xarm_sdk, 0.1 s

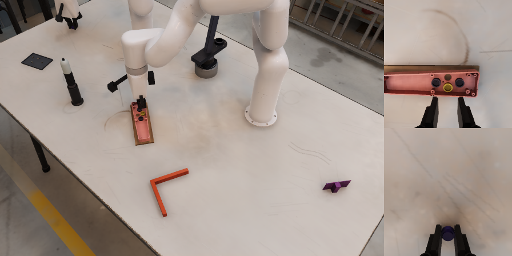R 202 -687 36, 0 0 -100, 50 -87 0, 18. L 368 -5 89, 0 -1 -100, -58 -81 1, 28. Camera 933 750 1001, -49 -43 -76, -67 74 1
right.set_servo_cartesian([202.1, -687.5, 36.4, -179.9, 0.0, 30.1])
right.set_gripper_position(175)
left.set_servo_cartesian([368.4, -4.7, 88.8, 179.4, -0.4, -35.6])
left.set_gripper_position(268)

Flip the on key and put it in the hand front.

right.set_servo_cartesian([202.8, -667.5, 71.3, -177.7, -1.8, 30.8])
right.set_gripper_position(83)
left.set_servo_cartesian([378.9, 2.5, 119.4, 175.3, -4.4, -29.6])
left.set_gripper_position(286)
